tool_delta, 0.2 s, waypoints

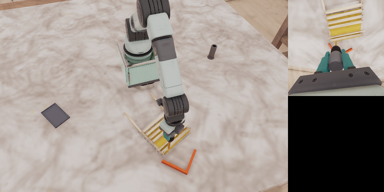R 113 798 432, 3 100 5, 74 -6 67, 36. Camera 1010, 0 78 62, 100 0 0

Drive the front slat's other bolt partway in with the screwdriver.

R499481499506500500464
